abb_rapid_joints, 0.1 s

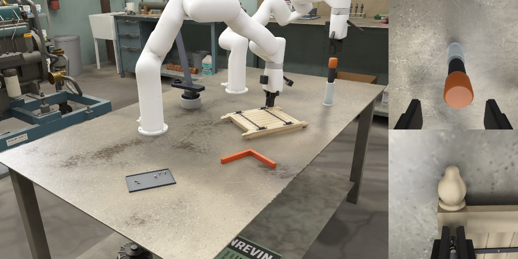R joints 41 30 16 104 -14 53 5, 379 108 63, -1 -11 -99, 86 -50 5, 6. L joints 106 -58 -75 100 -56 97 -149, 556 384 271, 0 0 -100, -2 -100 0, 62. Camera 1088 -1303 596, -58 71 -39, 78 62 -3
T_ROB_R: MoveAbsJ [40.9,30.4,15.9,104.3,-14.0,52.8,5.0], vmax, fine, tool0;
T_ROB_R: g_MoveTo 6.1;
T_ROB_L: MoveAbsJ [105.6,-58.4,-75.1,100.4,-55.9,97.0,-148.6], vmax, fine, tool0;
T_ROB_L: g_MoveTo 61.9;

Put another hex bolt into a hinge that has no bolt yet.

T_ROB_R: MoveAbsJ [41.0,30.6,15.9,104.0,-14.0,52.8,5.0], vmax, fine, tool0;
T_ROB_R: g_MoveTo 5.2;
